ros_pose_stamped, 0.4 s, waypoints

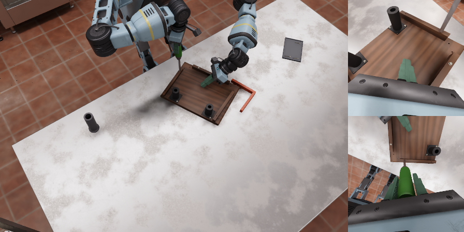R 409 -152 968, -2 1 -100, 63 -77 -2, 36. L 543 -93 792, -24 -69 -69, -81 53 -25, 0. Base. Camera 1117 -696 1961, -39 29 -88, 59 81 1
right_pose: {position: {x: 0.4088, y: -0.1521, z: 0.9684}, orientation: {x: -0.942, y: -0.337, z: 0.006, w: 0.007}}
right_gripper: {position: 0.0360}
left_pose: {position: {x: 0.5434, y: -0.0931, z: 0.7919}, orientation: {x: 0.393, y: -0.830, z: 0.283, w: 0.276}}
left_gripper: {position: 0.0000}
base: {forward: 0.0000, left: 0.0000, turn_left: 0.000}

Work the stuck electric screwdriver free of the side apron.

right_pose: {position: {x: 0.4116, y: -0.1530, z: 0.9674}, orientation: {x: -0.941, y: -0.338, z: 0.008, w: 0.003}}
right_gripper: {position: 0.0355}
left_pose: {position: {x: 0.5419, y: -0.0906, z: 0.7741}, orientation: {x: 0.397, y: -0.834, z: 0.269, w: 0.271}}
left_gripper: {position: 0.0002}
